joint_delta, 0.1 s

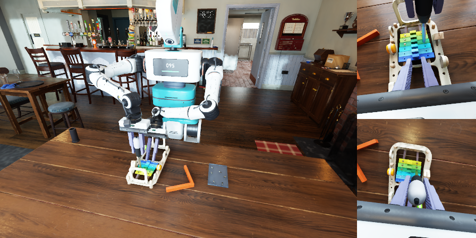R joints 88 21 -101 85 90 -78 64, 490 -76 141, -1 1 -100, 0 -100 -1, 34. L joints 60 3 -108 100 18 -91 -71, 421 -47 44, 65 0 -76, 0 -100 0, 25. Torso joints 408. Base. Camera 1101 245 644, -88 -18 -45, -20 98 1

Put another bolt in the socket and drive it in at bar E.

R505499504498504492499490 L499500499497501504500500 B500500500
